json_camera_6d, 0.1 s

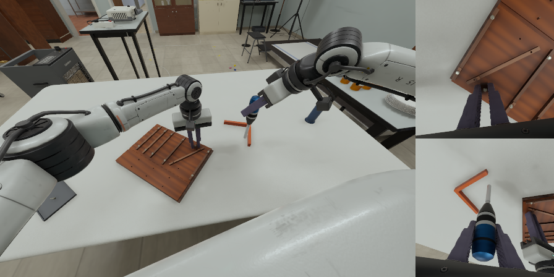R 148 -101 490, -34 21 91, -78 48 -40, 37. L -53 25 587, 1 64 77, -98 17 -13, 14. Base. Head -20 50. Camera 497, 0 -64 -77
{"right": {"position": [0.148, -0.101, 0.490], "rotation": [0.530, 0.848, 0.001, -0.775, 0.485, -0.405], "gripper": 0.037}, "left": {"position": [-0.053, 0.025, 0.587], "rotation": [0.216, 0.748, -0.627, -0.976, 0.170, -0.134], "gripper": 0.014}, "base": [0.000, 0.000, 0.000], "head": [-0.348, 0.874]}

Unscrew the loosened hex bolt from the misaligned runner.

{"right": {"position": [0.148, -0.102, 0.489], "rotation": [0.530, 0.848, 0.002, -0.775, 0.485, -0.405], "gripper": 0.027}, "left": {"position": [-0.053, 0.025, 0.586], "rotation": [-0.251, 0.742, -0.622, -0.968, -0.189, 0.165], "gripper": 0.014}, "base": [0.000, 0.000, 0.000], "head": [-0.348, 0.874]}
